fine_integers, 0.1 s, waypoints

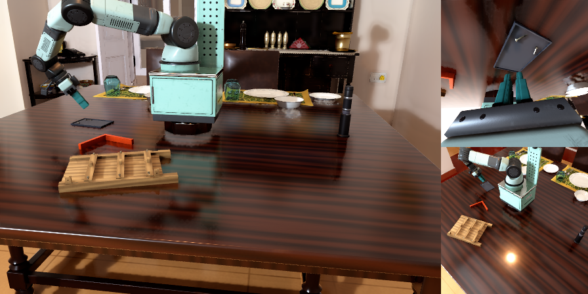R 22 -434 87, -22 53 -82, -90 -44 -4, 12. Camera 1436 313 429, -94 -12 -33, -13 99 1
2168,-43378,8717,-23064,14105,6923,1222

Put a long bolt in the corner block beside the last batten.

-3252,-45788,4422,-22107,14742,7571,1222
